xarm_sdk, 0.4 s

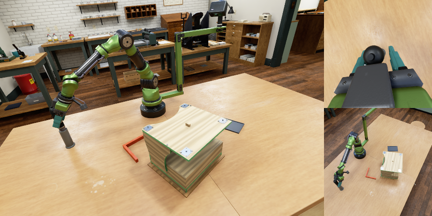R 122 -511 920, -9 -53 -84, -98 19 -1, 58. Camera 957 -238 1350, -83 26 -50, 35 93 -9
arm.set_servo_cartesian([121.8, -511.5, 919.9, -179.1, -32.7, -101.3])
arm.set_gripper_position(525)

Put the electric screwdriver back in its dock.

arm.set_servo_cartesian([126.3, -485.7, 920.5, -179.0, -32.6, -101.3])
